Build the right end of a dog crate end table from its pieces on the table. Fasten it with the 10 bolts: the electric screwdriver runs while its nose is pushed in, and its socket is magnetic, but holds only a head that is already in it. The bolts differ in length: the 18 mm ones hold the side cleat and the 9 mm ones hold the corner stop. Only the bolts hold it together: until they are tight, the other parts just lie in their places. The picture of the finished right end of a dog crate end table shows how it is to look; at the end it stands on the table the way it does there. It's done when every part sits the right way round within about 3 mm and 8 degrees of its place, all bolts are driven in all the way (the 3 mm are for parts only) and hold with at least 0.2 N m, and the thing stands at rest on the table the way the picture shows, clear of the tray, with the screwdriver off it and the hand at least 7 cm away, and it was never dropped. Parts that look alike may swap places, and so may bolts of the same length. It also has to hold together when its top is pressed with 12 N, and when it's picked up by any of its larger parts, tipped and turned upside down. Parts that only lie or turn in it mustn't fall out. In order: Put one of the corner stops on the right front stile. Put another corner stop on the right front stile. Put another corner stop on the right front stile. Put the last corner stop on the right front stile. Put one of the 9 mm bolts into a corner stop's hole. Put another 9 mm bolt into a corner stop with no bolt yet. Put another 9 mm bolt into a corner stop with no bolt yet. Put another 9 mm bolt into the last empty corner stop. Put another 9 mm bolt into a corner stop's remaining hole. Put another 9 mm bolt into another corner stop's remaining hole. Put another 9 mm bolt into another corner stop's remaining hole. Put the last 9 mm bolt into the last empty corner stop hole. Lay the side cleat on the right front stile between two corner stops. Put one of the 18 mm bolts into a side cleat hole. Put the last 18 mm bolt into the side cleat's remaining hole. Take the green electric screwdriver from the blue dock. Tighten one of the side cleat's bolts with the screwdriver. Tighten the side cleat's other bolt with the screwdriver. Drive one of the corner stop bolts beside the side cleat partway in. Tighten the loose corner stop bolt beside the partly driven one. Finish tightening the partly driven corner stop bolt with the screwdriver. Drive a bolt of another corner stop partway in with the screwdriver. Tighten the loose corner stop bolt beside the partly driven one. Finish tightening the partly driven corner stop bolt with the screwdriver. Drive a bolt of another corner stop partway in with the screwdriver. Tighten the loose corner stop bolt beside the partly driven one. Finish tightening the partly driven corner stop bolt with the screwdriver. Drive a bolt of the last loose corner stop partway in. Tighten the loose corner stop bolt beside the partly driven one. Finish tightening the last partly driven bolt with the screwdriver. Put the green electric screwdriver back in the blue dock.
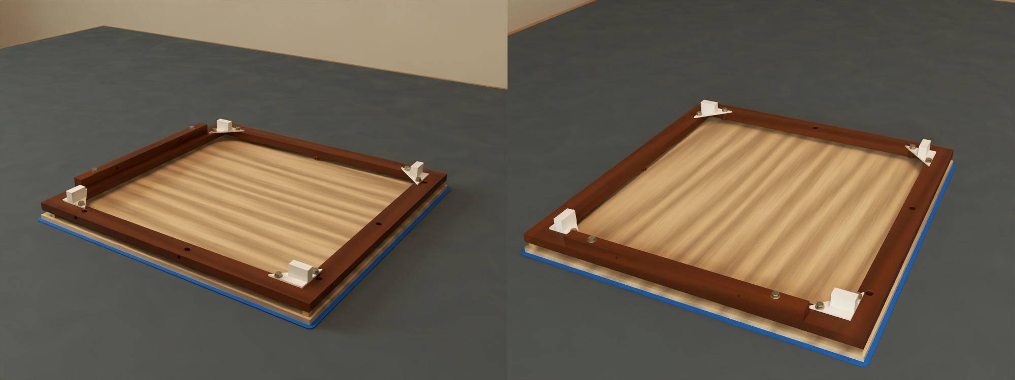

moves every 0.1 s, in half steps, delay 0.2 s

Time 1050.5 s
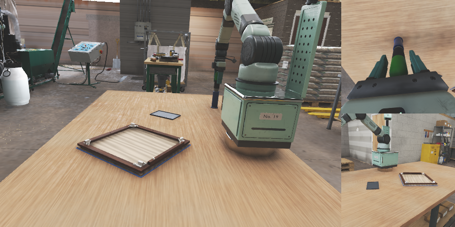C517 R583553622500600501512501401060e581448554

R500422500
R500428500
R500444500
R500464500
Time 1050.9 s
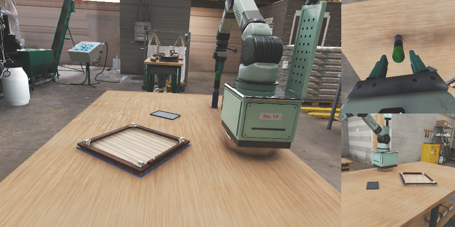C517 R583537622500600501512501401060e582441549

R500486500
R500496500
hold
hold
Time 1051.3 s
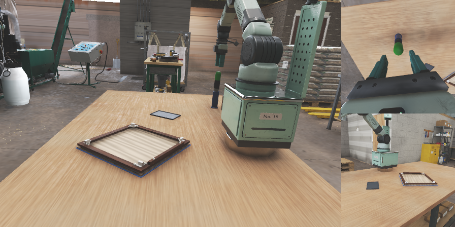C517 R583529622500600500512501401060e582438546

hold
hold
hold
hold
